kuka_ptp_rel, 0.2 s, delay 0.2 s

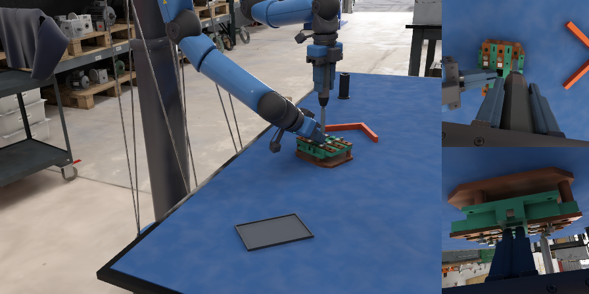R joints 1 6 53 64 -54 -103, 488 -63 64, 35 71 -61, -90 43 -1, 4. L joints -28 15 85 0 -99 -1, 474 5 198, 1 0 -100, 49 87 0, 31. Torso joints 843. Base. Camera 852 -1228 559, -47 79 -39, 87 49 -6

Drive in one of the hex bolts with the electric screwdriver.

R: PTP_REL {A1 -0.02, A2 0.17, A3 -0.29, A4 0.05, A5 0.06, A6 -0.07}
R: GRIP(7.0)
L: PTP_REL {A1 0.15, A2 0.11, A3 -0.44, A4 0.03, A5 0.30, A6 -0.14}
L: GRIP(0.4)
